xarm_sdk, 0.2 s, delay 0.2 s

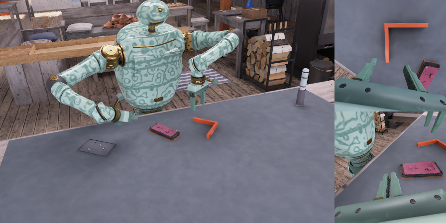R 392 -249 845, -31 81 -49, 89 43 14, 6. L 485 53 864, -1 0 -100, 34 -94 0, 68. Base. Camera 1531 -666 1503, -78 41 -47, 49 87 -5
right.set_servo_cartesian([392.1, -249.1, 845.4, 164.0, -59.1, 129.3])
right.set_gripper_position(47)
left.set_servo_cartesian([484.7, 52.7, 863.8, -179.8, 0.2, 20.0])
left.set_gripper_position(527)
base.move(0.0, 0.0, 0.0)

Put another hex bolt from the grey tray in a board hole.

right.set_servo_cartesian([393.8, -197.5, 815.8, 177.1, -75.9, 113.4])
right.set_gripper_position(24)
left.set_servo_cartesian([484.9, 52.7, 863.7, -179.8, 0.3, 20.1])
base.move(0.0, 0.1, 0.0)
